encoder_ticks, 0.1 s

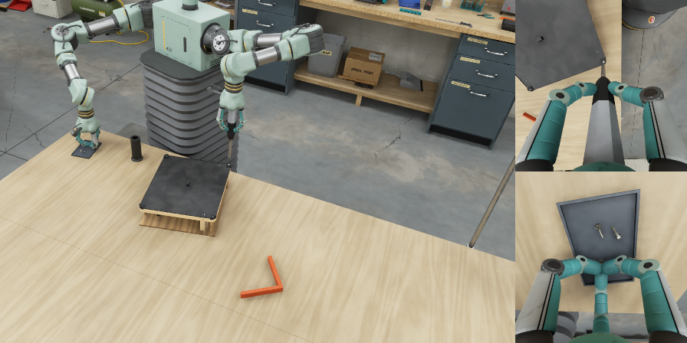R joints 82 27 -116 96 -122 72 -26, 474 -136 3, 0 0 -100, -19 -98 0, 1, tips 0 -8 133, 7 5 133, -8 4 133. L joints 24 111 -26 135 -102 89 -133, 265 434 263, 2 -2 -100, -77 -64 0, 22, tips 0 20 146, 12 -8 146, -19 -12 146. Torso joints 375. Base. Camera 1358 1321 1162, -65 -45 -61, -61 79 8
2977,2359,732,3140,656,2872,1757,1,0,-8,133,7,5,133,-8,4,133,2325,3316,1747,3579,885,3058,536,22,0,20,146,12,-8,146,-19,-12,146,375,0,0,2048

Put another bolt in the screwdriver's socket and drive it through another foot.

2981,2361,732,3142,659,2875,1755,0,0,-7,131,5,3,131,-6,3,131,2324,3316,1750,3579,885,3060,535,7,1,5,138,-13,-1,131,8,2,128,375,0,0,2048
